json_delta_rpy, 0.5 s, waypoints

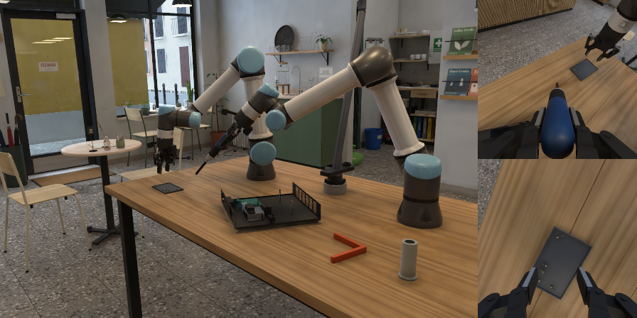R 512 -603 99, 9 -9 -99, -91 -42 -5, 55. L 410 -250 258, 45 -52 -72, -64 -75 14, 32. Camera 1423 1109 567, -61 -76 -22, -78 63 -3

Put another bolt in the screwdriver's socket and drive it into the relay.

{"right": {"position": {"x": 14.0, "y": -30.8, "z": -16.4}, "rotation": {"roll": 3.4, "pitch": -12.2, "yaw": -38.8}, "grip": 0.36}, "left": {"position": {"x": -0.3, "y": 0.2, "z": 0.8}, "rotation": {"roll": -0.2, "pitch": -0.1, "yaw": 0.0}, "grip": 0.00}}
